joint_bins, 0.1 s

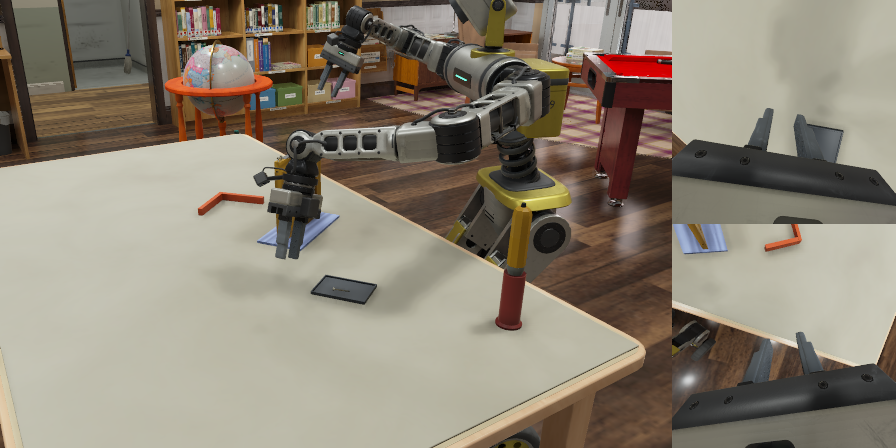R joints 106 83 -82 129 -92 90 -13, 388 -320 274, 42 0 -91, 78 -50 37, 34. L joints 83 45 -93 78 65 -80 -8, 567 342 86, 22 30 -93, -66 -65 -36, 30. Torso joints 361. Base. Camera 653 1447 613, -15 -91 -39, -99 16 0

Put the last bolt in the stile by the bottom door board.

128 128 128 128 128 128 128 78 127 130 129 124 139 119 133 70 129 128 128 128
